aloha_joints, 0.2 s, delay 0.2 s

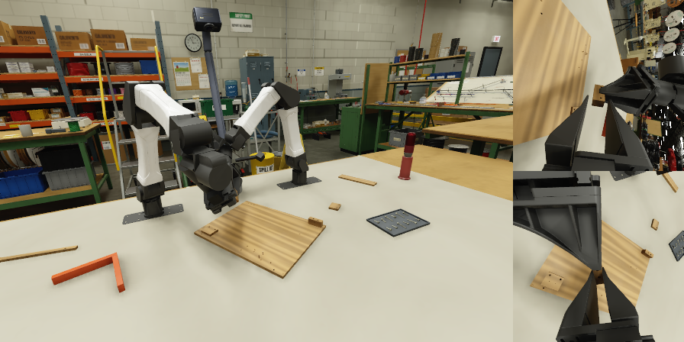R joints 23 17 96 69 54 39, 297 -69 884, -24 53 -81, 34 83 44, 13. L joints 82 11 121 5 141 -74, 272 -57 886, 83 -31 -46, 25 -54 81, 33. Camera 891 -222 1161, -88 34 -33, 38 93 -5
[1.429, 0.193, 2.120, 0.084, 2.463, -1.299, 0.44, 0.394, 0.298, 1.667, 1.201, 0.943, 0.673, 0.17]

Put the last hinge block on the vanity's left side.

[1.468, 0.142, 2.117, 0.189, 2.488, -1.209, 0.44, 0.394, 0.298, 1.667, 1.201, 0.943, 0.673, 0.04]
